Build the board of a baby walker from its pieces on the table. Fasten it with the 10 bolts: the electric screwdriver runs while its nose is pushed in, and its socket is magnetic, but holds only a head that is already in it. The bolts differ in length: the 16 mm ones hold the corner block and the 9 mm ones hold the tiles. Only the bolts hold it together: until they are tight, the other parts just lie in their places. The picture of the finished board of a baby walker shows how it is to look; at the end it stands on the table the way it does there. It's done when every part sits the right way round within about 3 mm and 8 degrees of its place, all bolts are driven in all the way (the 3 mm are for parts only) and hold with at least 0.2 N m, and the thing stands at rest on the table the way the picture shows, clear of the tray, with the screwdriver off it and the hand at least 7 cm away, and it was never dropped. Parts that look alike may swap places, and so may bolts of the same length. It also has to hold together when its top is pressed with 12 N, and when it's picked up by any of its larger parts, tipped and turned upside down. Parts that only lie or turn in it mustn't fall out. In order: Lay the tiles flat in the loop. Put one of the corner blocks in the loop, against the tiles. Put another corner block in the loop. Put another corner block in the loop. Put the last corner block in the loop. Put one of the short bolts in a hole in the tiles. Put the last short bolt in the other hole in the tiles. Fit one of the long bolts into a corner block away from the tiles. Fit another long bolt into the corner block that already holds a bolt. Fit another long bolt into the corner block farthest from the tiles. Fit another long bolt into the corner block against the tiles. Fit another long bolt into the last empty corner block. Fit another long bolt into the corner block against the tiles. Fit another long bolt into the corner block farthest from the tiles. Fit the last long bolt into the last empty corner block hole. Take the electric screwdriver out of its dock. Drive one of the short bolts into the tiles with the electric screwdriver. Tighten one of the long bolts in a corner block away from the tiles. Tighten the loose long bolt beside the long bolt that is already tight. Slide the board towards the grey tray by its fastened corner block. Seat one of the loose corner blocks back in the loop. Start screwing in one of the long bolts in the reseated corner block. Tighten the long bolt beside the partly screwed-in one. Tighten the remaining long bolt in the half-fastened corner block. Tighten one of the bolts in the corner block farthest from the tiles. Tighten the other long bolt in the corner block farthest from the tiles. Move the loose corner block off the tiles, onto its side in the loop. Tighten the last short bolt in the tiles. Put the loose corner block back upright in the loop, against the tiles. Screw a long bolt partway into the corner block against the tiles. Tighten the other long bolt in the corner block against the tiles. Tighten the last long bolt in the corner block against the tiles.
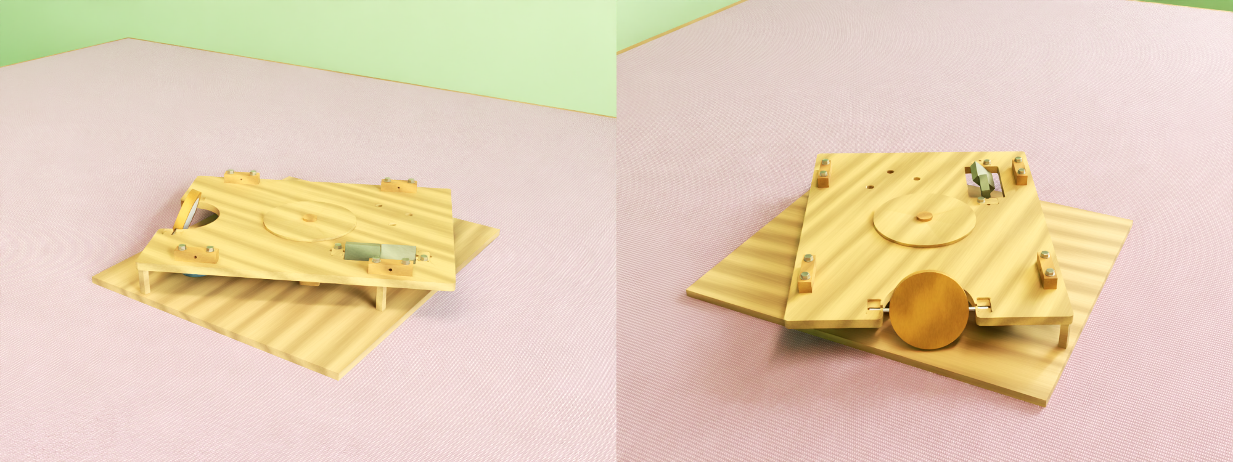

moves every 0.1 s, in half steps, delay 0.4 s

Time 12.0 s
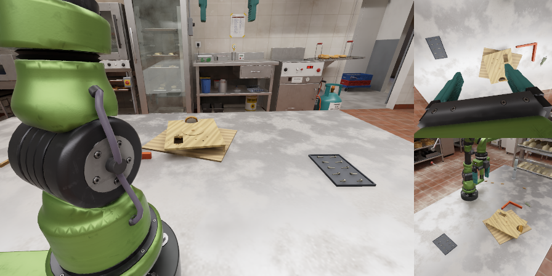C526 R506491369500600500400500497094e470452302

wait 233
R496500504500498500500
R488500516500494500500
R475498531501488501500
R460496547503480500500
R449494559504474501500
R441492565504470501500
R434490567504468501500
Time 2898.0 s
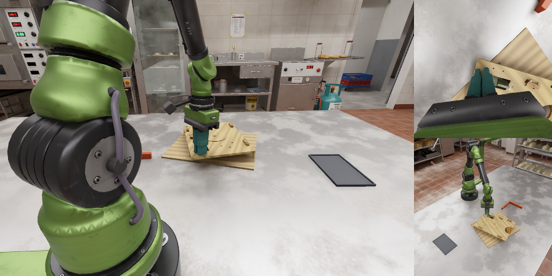C526 R489573369495600497439500579007e476458320

R500500503500524500506e503500500
R500500503500514500500
hold
hold
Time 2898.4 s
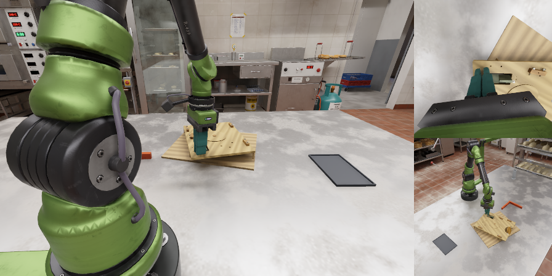C526 R489573369494600498464500593007e475458321

hold
hold
hold
R499500499500494500500
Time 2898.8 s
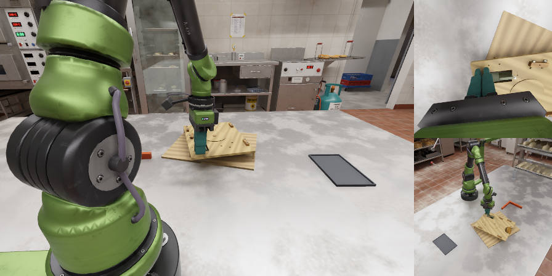C526 R489573369494600498475500597007e475458321

R500500497500486500500
R501500496500478500500
R501500496500468500500
R503500497500464500500
R501500499500462500500
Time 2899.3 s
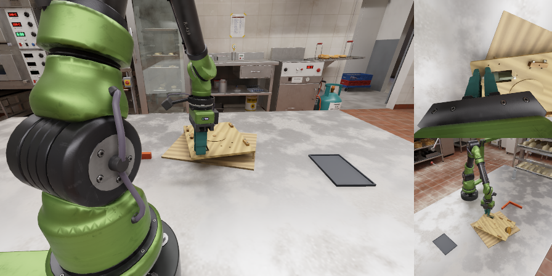C526 R489573370495600498473500596013e475458321

R501500499500462500500
R501500499500462500500
R501500499500462500500
R503500497500464500500
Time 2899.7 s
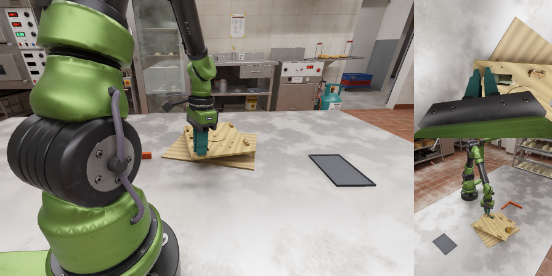C526 R489573369495600497454500589013e476458320

R503500497500464500500
R503500497500462500500
R503498497500462500500
R503498497500464500500
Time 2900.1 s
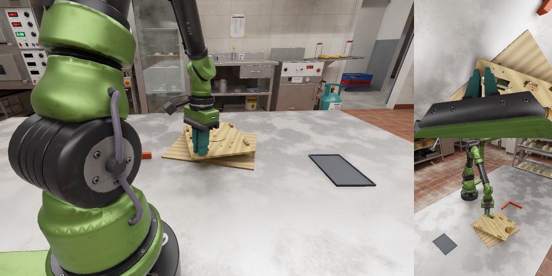C526 R489573368496600496431500572013e477458320

R504498498500464500500
R503500500500462500500
R503500500500462500500
R503500500500462500500
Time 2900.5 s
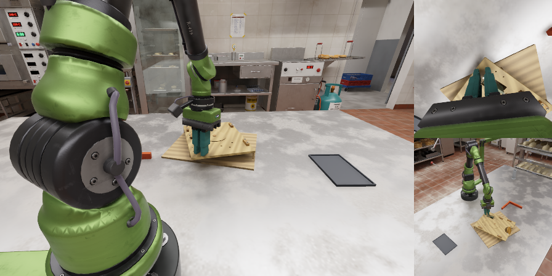C526 R490573368497600495414500550013e478458320

R503500500500462500500
R503500500500464500500
R503500500500470500500
R501500501500476500500
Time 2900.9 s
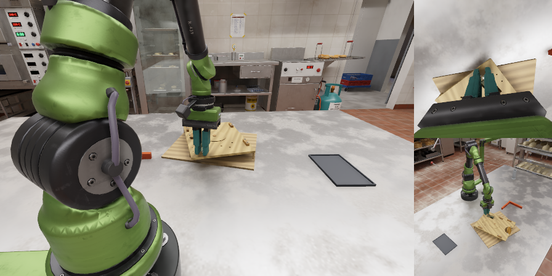C526 R491573368498600495403500525013e479458319

R501500501500484500500
hold
hold
hold
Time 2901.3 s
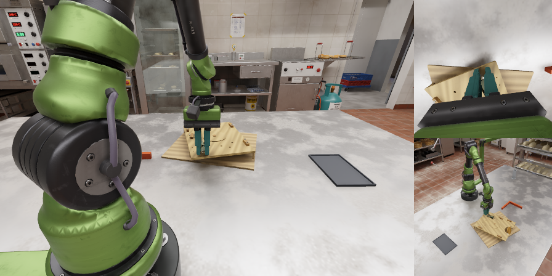C526 R491573368500600495400500499013e480458319

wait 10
R500500500500500500497
hold
hold
hold
hold
R500500500500500500497
hold
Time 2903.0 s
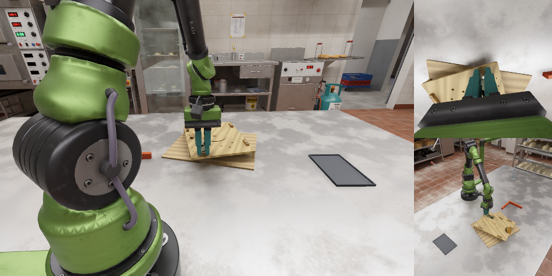C526 R491573368500600495400500492013e480458319

hold
hold
hold
R500502500500504500500
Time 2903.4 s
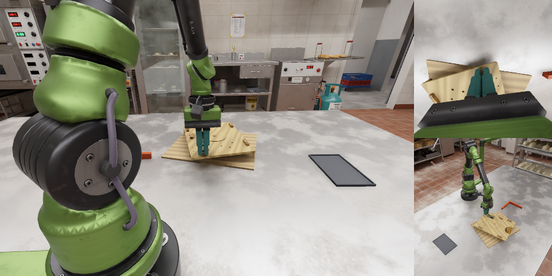C526 R491573368500600495400500492006e480458319

R500502500500512500500
R499502499500522500500
R499502499500530500500
R499502499500536500500
R497504500500538500500
R497504500500538500500
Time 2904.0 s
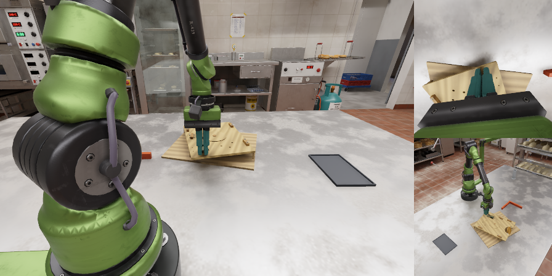C526 R491573368500600495400500498006e480458319

R497502500500538500500
R497502500500538500500
R497502500500538500500
R497502500500538500500
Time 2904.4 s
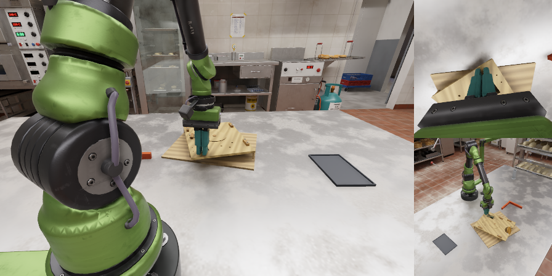C526 R491573368498600495403499524006e479458319

R497502500500538500500
R497502500497538500500e503502503
R497502500497538500500
R497504500500538500500
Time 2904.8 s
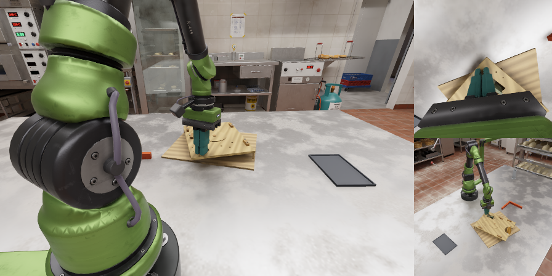C526 R490573368497600496413499549006e478458320

R497504500500538500500
R497502500500538500500
R499502501500538500500
R499502501499538501500
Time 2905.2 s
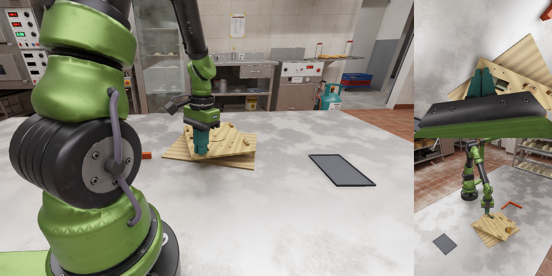C526 R490573368496600496430500572006e478458320

R499502501499538501500
R499502501500534500500
R499502501500526500500
R500502500500516500506
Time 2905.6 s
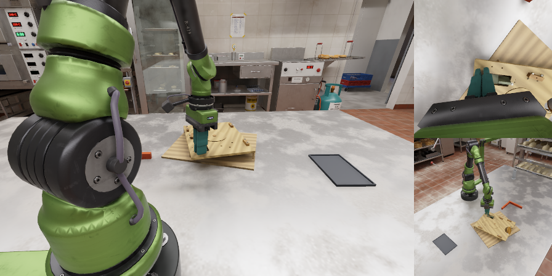C526 R489573369495600498453500588006e476458320

hold
hold
hold
R500500500500496500500
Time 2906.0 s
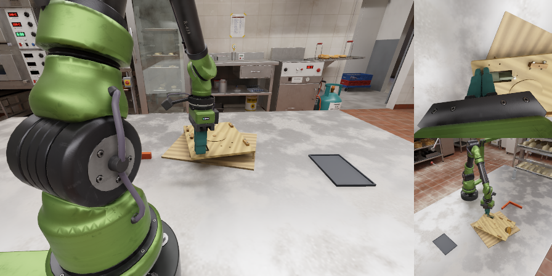C526 R489573369495600499472500596006e475458320

R500500500500488500500
R500500500500478500500
R500500500500470500500
R501500499500464500500
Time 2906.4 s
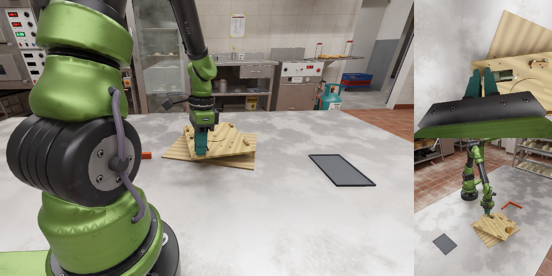C526 R489573369495600499475500597012e475458320

R503500497500462500500
R503500497500462500500
R501500499500462500500
R501500499500462500500
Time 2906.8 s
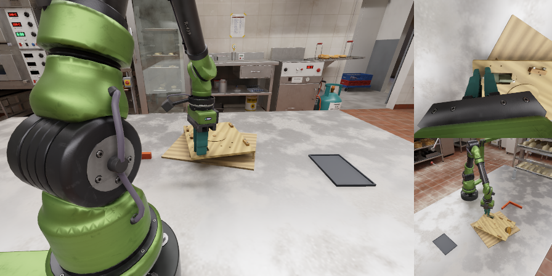C526 R489573369495600498458500591012e476458320

R501500499500462500500
R501500499500462500500
R503500497500464500500
R503500497500464500500
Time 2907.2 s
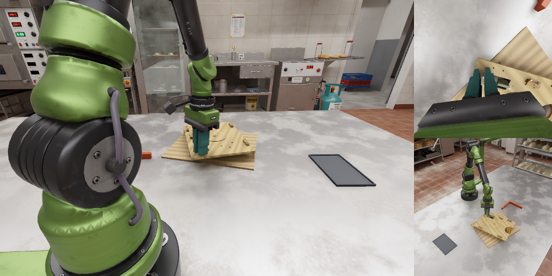C526 R489573369496600497434500576012e477458320

R503500497500462500500
R504500498500462500500
R504500498500462500500
R503498500500464500500
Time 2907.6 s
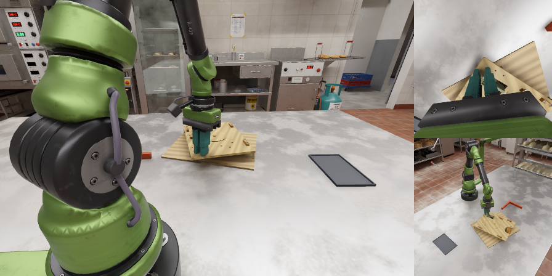C526 R490573368497600496416500555012e478458320

R503498500500464500500
R503500500500462500500
R503500500500462500500
R504500498500468500500
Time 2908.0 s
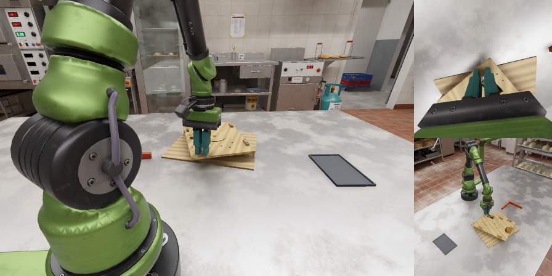C526 R491573368498600495404499529012e479458320

R501498499500474500500
R500498500500484500500
hold
hold
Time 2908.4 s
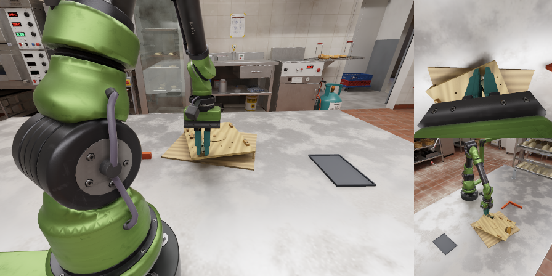C526 R491573368499600495400499502012e480458319

R500500500500500500500
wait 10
R500502500
R499502499
hold
hold
hold
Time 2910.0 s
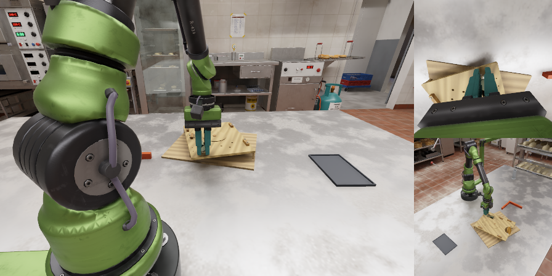C526 R491572368500600495400499492012e480458319

hold
hold
R500500500500500500497
R500500500500500500508
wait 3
R500500500500500500497
hold
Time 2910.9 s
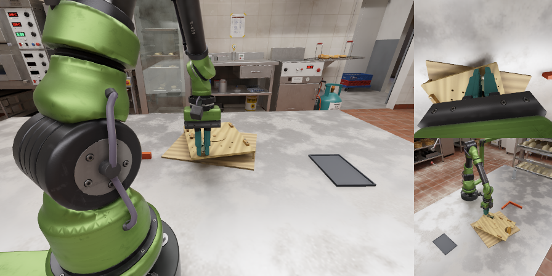C526 R491573367500600495400499492012e480458319

hold
R500500500500500500508
hold
R500500500500500500497
R500500500500500500497
hold
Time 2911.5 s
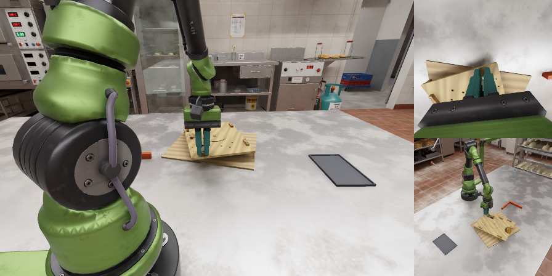C526 R491573367500600495400499492007e480458319

hold
hold
hold
hold
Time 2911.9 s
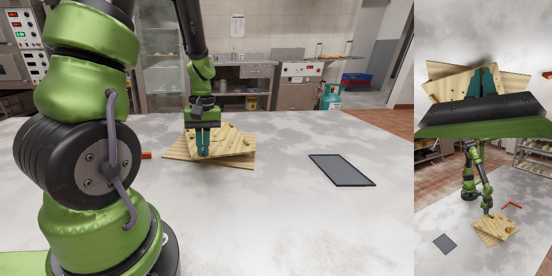C526 R491573367500600495400499492007e480458319

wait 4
R500502500500504500500
R499504501500512500500
R497504503500522500500
R496504502500530500500
R496504502500536500500
R496504502500538500500
R496504504500538500500
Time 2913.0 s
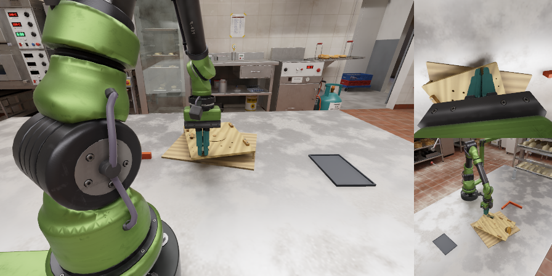C526 R491573367499600494400499496006e480458319

R496504504500538500500
R496504504501538499500
R497504503503538500500
R497504503501538501500
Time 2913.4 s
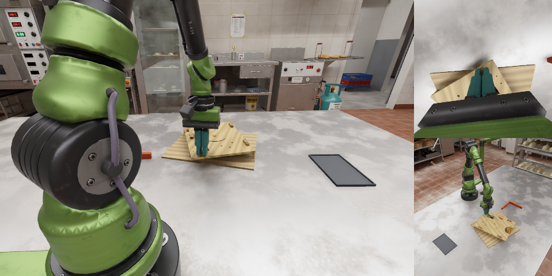C526 R491573367498600494402500521006e479458319

R497504503500538500500
R497504503500538500500
R497504503500538500500
R497504503500538500500
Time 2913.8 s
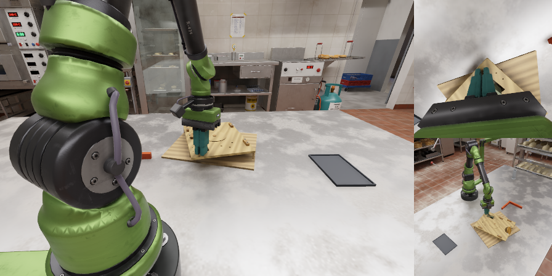C526 R490573368497600495412500547006e478458320

R497504503500538500500
R497504503500538500500
R497504503500538500500
R499504501500538500500
